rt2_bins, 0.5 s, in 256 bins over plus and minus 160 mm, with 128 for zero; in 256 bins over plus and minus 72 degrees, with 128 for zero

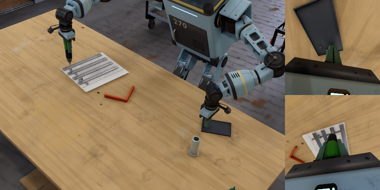R 618 -442 941, 1 0 -100, -18 -98 0, 33. L 417 401 787, -1 0 -100, 100 3 -1, 2. Base. Camera 1605 1013 2036, -58 -51 -64, -68 73 3

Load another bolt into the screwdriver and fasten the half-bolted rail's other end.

0 128 128 141 128 128 128 255 136 87 160 121 127 94 255 128 128 128
